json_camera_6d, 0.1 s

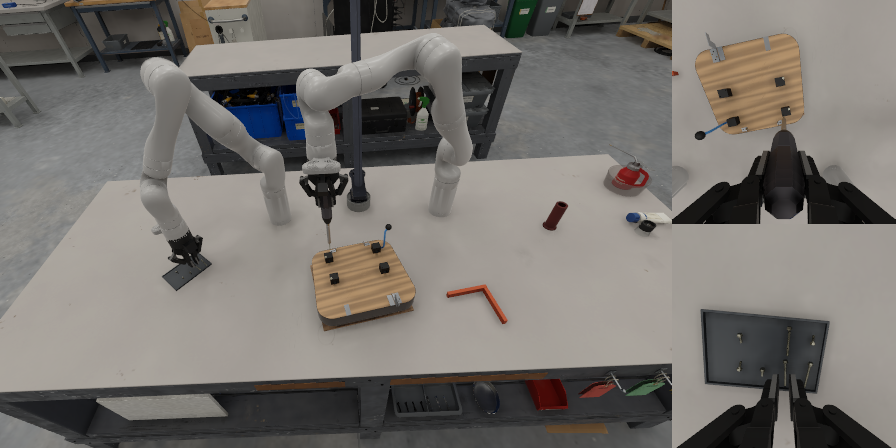R -508 129 1151, 5 71 70, 56 -60 57, 11. L -30 -71 922, 4 71 70, -100 5 2, 30. Camera 929, -5 -71 -71
{"right": {"position": [-0.508, 0.129, 1.151], "rotation": [-0.828, -0.364, 0.427, 0.559, -0.602, 0.571], "gripper": 0.011}, "left": {"position": [-0.030, -0.071, 0.922], "rotation": [0.022, 0.699, -0.715, -0.999, 0.047, 0.015], "gripper": 0.030}}

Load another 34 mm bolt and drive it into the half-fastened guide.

{"right": {"position": [-0.507, 0.135, 1.157], "rotation": [-0.828, -0.364, 0.427, 0.559, -0.602, 0.570], "gripper": 0.011}, "left": {"position": [-0.027, -0.066, 0.925], "rotation": [0.022, 0.699, -0.715, -0.999, 0.047, 0.015], "gripper": 0.020}}
